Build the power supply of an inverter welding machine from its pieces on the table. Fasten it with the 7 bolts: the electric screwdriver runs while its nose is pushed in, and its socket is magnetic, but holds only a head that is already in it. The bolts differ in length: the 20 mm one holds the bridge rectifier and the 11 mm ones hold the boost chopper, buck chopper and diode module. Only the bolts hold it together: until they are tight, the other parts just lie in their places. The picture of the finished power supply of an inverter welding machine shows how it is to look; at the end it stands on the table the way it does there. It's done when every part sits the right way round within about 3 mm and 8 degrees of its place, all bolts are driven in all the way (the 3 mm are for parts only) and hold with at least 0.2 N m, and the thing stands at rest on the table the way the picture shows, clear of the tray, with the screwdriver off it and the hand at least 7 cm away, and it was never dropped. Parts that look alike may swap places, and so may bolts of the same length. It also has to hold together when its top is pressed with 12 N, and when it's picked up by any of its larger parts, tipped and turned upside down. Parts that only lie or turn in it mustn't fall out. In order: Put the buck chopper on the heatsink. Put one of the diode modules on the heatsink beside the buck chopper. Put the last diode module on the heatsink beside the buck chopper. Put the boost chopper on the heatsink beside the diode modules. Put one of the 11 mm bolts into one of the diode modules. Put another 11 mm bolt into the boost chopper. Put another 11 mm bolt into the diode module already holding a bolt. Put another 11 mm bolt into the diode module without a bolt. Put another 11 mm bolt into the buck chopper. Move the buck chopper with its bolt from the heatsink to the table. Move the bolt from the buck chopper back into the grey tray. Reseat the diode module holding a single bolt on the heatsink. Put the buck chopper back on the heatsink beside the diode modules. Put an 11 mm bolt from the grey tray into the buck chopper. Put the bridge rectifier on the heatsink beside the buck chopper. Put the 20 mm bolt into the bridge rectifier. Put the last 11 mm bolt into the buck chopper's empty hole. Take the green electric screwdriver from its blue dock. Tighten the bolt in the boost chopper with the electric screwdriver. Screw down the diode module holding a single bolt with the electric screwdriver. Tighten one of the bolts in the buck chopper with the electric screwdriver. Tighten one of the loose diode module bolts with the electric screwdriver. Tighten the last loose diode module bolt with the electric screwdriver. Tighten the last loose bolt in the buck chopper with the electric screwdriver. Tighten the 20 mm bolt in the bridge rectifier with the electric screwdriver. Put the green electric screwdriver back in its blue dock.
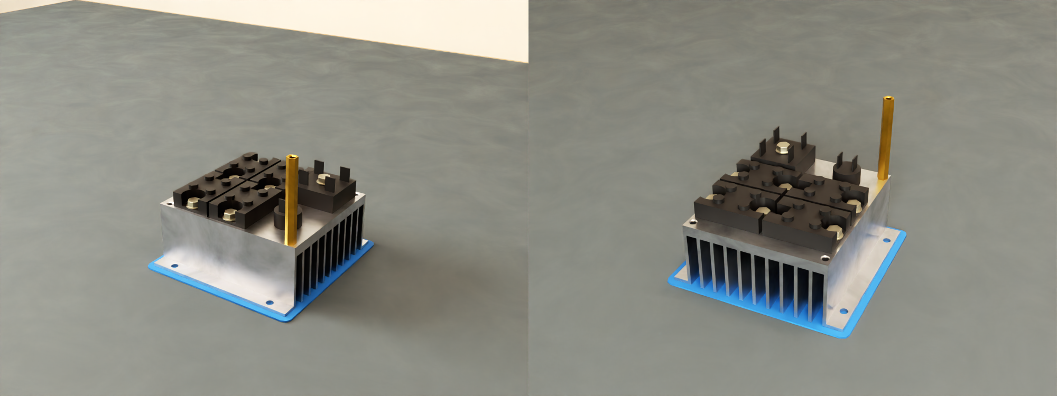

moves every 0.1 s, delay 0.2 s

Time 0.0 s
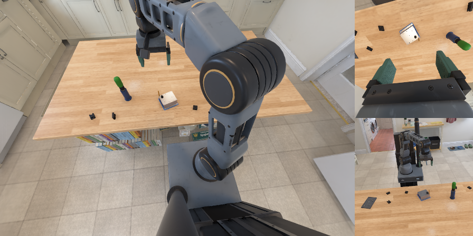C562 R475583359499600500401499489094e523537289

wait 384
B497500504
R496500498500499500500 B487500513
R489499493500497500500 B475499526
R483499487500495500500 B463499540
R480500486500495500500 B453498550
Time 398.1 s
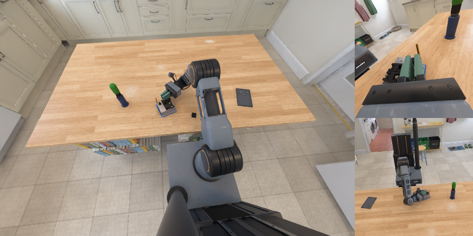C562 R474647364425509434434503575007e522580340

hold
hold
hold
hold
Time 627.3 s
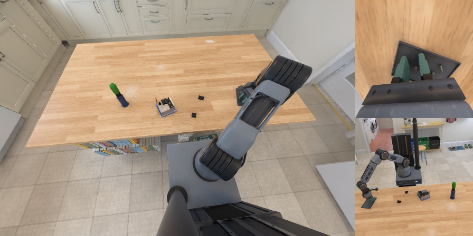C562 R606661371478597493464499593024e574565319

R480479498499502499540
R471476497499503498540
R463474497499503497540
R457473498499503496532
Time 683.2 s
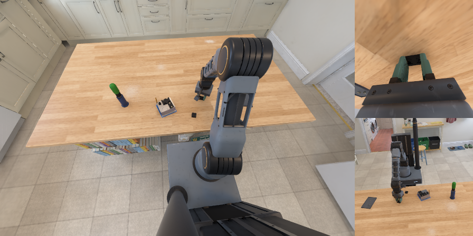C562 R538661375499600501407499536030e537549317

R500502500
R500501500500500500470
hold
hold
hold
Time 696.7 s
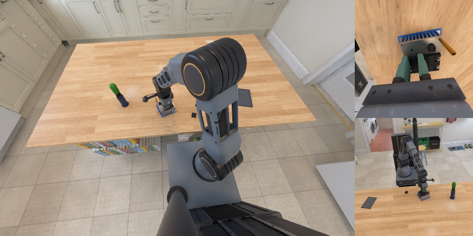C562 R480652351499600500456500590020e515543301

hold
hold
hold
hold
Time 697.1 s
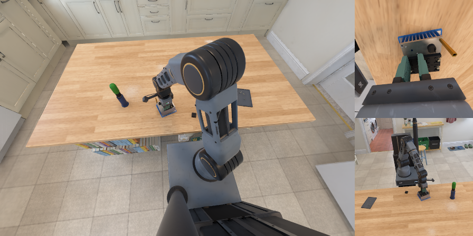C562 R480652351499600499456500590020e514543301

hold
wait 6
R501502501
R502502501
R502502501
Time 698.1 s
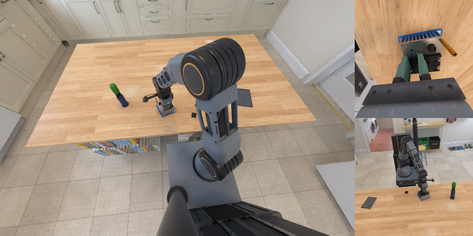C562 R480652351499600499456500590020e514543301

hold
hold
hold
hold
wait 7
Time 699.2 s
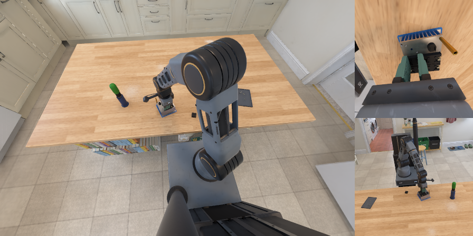C562 R480652351499600500456500590020e515543301

hold
R500502499
R500502498
hold
R500502498
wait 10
R500502499
R500502500
R500502501
hold
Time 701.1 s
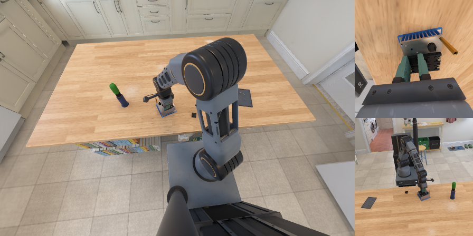C562 R480652351499600500456499590020e515543301

R500502502
hold
R500502502
hold
hold
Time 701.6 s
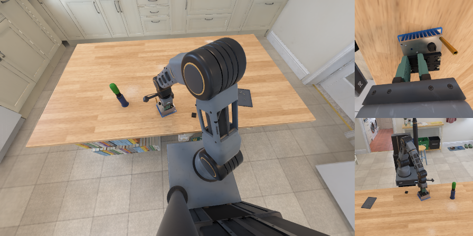C562 R480652352499600499456500590020e515543301

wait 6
R499501500
R499500499500500500514
R500500499500500500508
hold
hold
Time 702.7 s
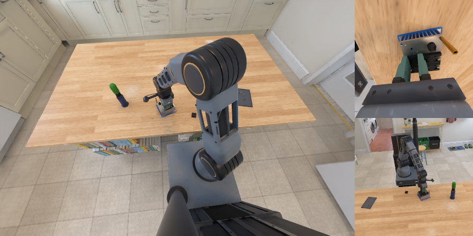C562 R480652351499600499456500590020e515543301

hold
hold
hold
hold
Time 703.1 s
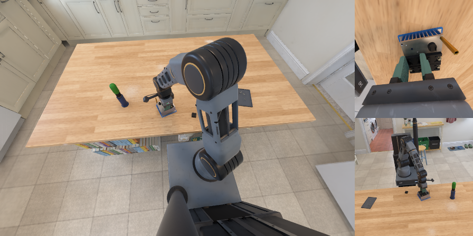C562 R481652351499600499456500590028e515543301

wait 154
R500499500
R500497500
R501494501
R504490501
R510487502499500500506
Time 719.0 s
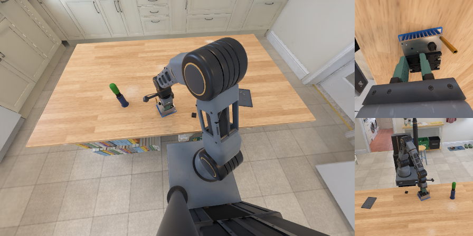C562 R481651351499600499456500590028e515543301

R520486502499501500500
R530486504499501500500
R541486505498502500500
R548488507498503500500
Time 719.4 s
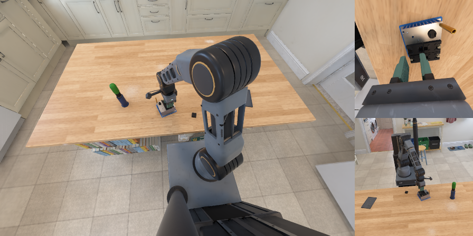C562 R487646352499600499457501590028e519541298

R552490507498503500500
R553493507498504500500
R553496508498504500500
R554498509498504501500
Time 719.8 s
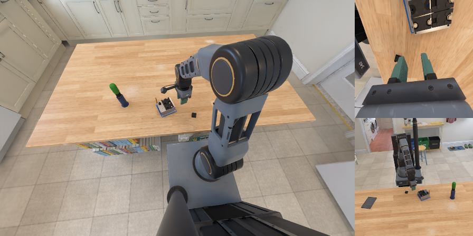C562 R507641355498600496460503592034e527538294

R555498509498505501500
R555499509498505501500
R554500509498504501500
R555500510499503501500
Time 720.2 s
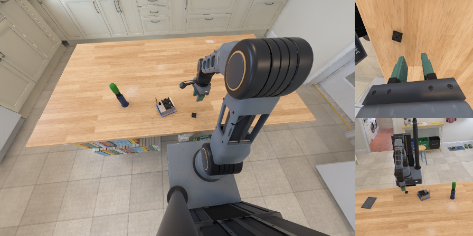C562 R530640359495600494466505594034e534538295

R555500510500503502500
R554500509500503502500
R555502508500502501500
R555504508500501501500
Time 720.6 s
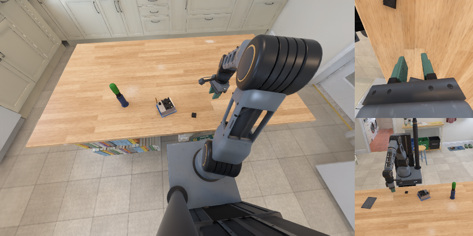C562 R553639363492599493471505596034e541539299

R554507509501500502500
R553511510501499502500
R552516510500498502500
R551520509500497502500
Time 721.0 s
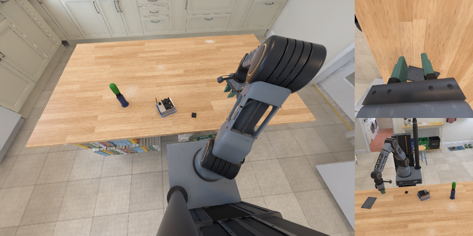C562 R577641366488599494472503596034e551543305

R548522508501497502500
R541521507502497501500
R531519505502497500500
R522515504501498500500
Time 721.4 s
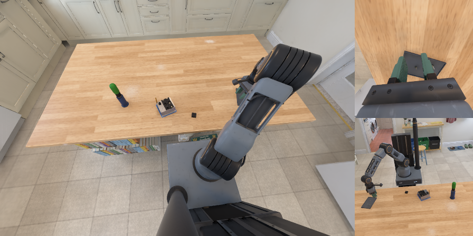C562 R598649370485599494468501595034e564553313

R512511502501499500500
R505507501
hold
hold
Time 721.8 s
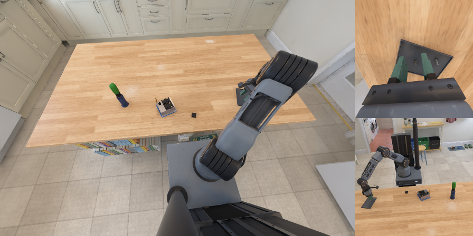C562 R605655371485599495466499594034e570559316

hold
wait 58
R500501500
R501503500
R500505500500501500479
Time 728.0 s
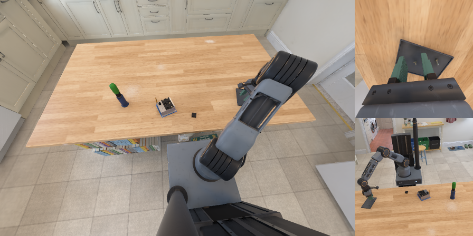C562 R606655371485599495466499594034e571559317

R500508500
R499510499
R500510499500501500500
R500509500
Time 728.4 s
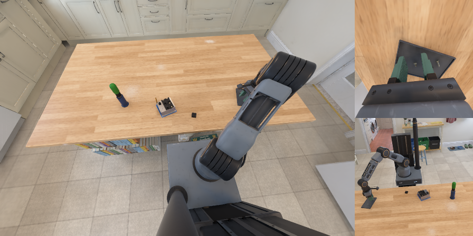C562 R606658371485599495466499594034e571560317

R500507500
R500504500
R500503500
hold
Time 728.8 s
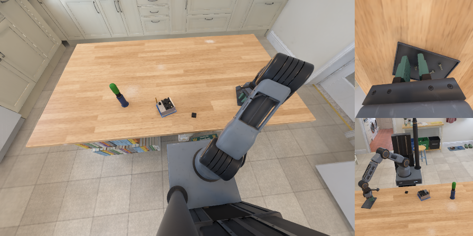C562 R606661371485599496467499594016e572562318

R500502500
hold
hold
hold
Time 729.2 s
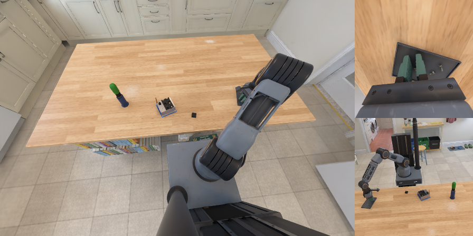C562 R606662371485599496467499594013e572562319

hold
hold
hold
hold
hold
hold
hold
R501500501
hold
hold
R500500500
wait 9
R500500499
hold
hold
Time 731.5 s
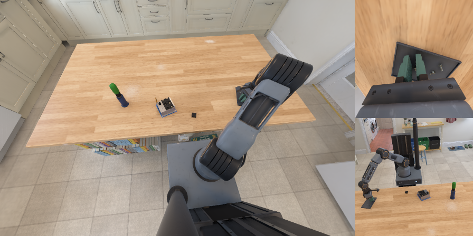C562 R606662371485599496467499594013e572563319

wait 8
R500500500500500500487
hold
hold
hold
hold
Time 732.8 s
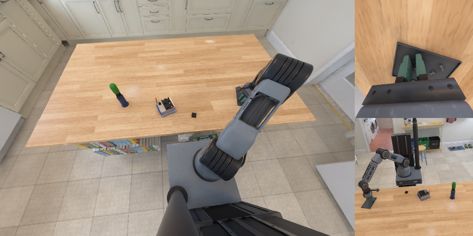C562 R606662371485599496467499594009e572563319

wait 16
R500498500
R500495500
R497491500500500501500
R492486500501501503500
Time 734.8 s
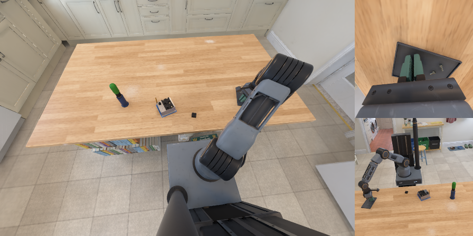C562 R606662371485599496467499594006e572562319

R483480499502503506500
R474474499504505509500
R465470498506507513500
R457467496507508516500
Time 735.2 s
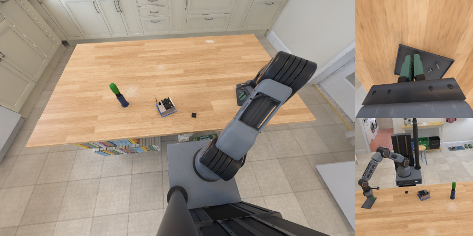C562 R602656371481598497469496595006e570559316

R453467495507509519500
R451470495507509520500
R449475495507508521500
R447481495506508521500
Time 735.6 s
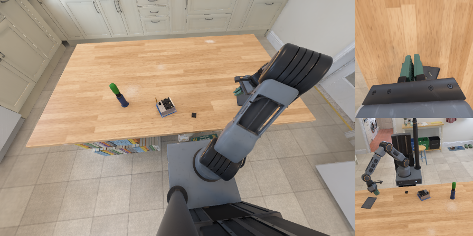C562 R585643369461591510483482597006e564549308

R445486494504507522500
R443491493502506523500
R443495493500506524500
R443497493499506523500
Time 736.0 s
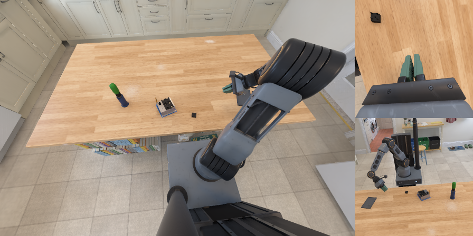C562 R563634367438575523501472596006e557543301

R444498493499506522500
R444498493498505521500
R444498493497504520500
R444498492497504519500
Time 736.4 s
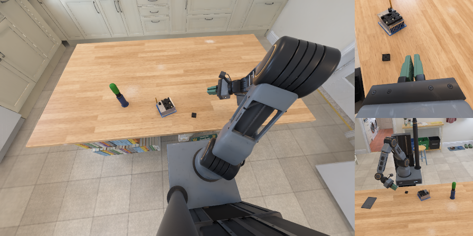C562 R539633364419551529518475595006e553542302

R444499491496503518500
R444502492495502516500
R444505493495502514500
R444506493495502512500
